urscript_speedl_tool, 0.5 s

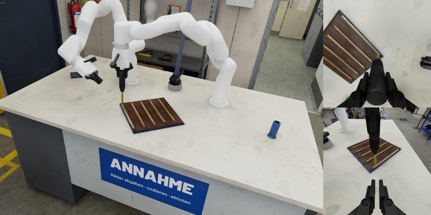R -333 649 1321, 79 53 -31, -35 -1 -94, 8. L -181 578 1275, 1 100 -2, -94 1 35, 35. Camera 805, 4 52 85, 100 -7 0

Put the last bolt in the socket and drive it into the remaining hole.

speedl(in_tool([0.000, 0.000, 0.000, 0.00, 0.00, 0.00]), a=5) # right
rq_move(229) # right
speedl(in_tool([0.000, 0.000, 0.011, 0.00, 0.00, 0.00]), a=5) # left
rq_move(255) # left
